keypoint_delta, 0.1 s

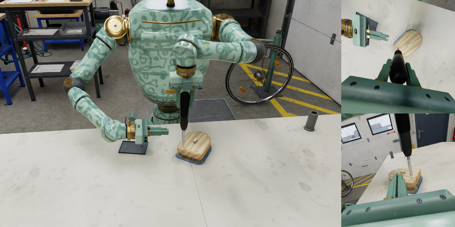R -18 655 913, 99 7 11, 11 0 -99, 2. L 53 507 878, 0 100 0, 99 0 11, 35. Camera 756, 0 53 85, 100 0 0

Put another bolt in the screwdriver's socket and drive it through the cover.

R500500501499499504500499495 L500480500489500499509500501
